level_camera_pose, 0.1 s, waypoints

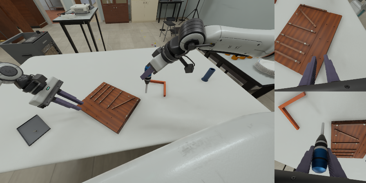R 45 312 375, -40 84 37, -67 1 -74, 37. L -309 421 255, 50 86 4, 3 3 -100, 23. Base. Head -20 50. Camera 497, 0 77 64, 100 0 0
R511578344460584537433501426037 L423605314550586504503503400023 B500500500 E500500

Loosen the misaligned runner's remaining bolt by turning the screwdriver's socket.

R500577342456584533439500420027 L434605319562578504504503400023 E501501
